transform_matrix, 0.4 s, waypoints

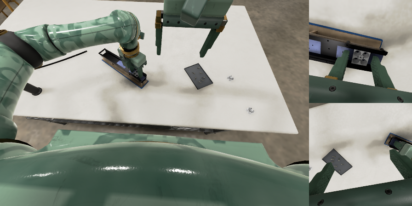R 408 -53 272, 0 0 -100, 0 100 0, 110. L 482 113 68, 0 0 -100, -57 -82 0, 44. Base. Camera 167 4 483, 36 2 -93, 7 -100 0
right matrix: -1.000 0.001 -0.004 0.408 0.001 1.000 0.003 -0.053 0.004 0.003 -1.000 0.272; gripper: 0.110
left matrix: 0.825 -0.566 -0.005 0.482 -0.566 -0.825 -0.002 0.113 -0.002 0.005 -1.000 0.068; gripper: 0.044
base: 0.000 0.000 0.000

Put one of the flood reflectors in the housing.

left matrix: 0.824 -0.566 -0.003 0.483 -0.566 -0.824 -0.002 0.114 -0.002 0.003 -1.000 0.084; gripper: 0.056
